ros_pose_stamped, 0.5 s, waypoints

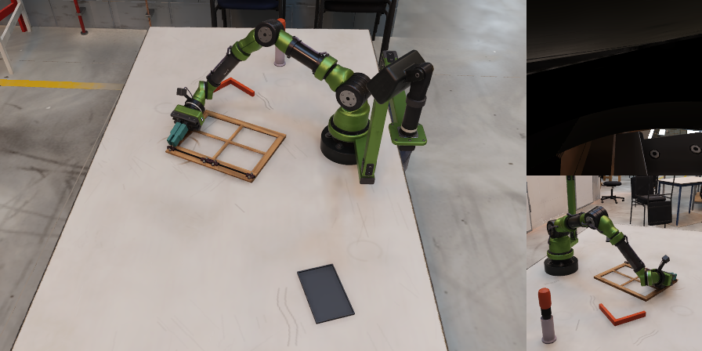R 556 24 35, 40 87 -30, -91 42 0, 6. Camera 219 1229 1043, 3 -72 -69, -100 -4 -1
pose: {position: {x: 0.5562, y: 0.0239, z: 0.0347}, orientation: {x: -0.436, y: 0.679, z: 0.320, w: 0.498}}
gripper: {position: 0.0061}

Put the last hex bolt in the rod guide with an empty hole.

pose: {position: {x: 0.5553, y: 0.0239, z: 0.0331}, orientation: {x: -0.436, y: 0.679, z: 0.320, w: 0.497}}
gripper: {position: 0.0211}
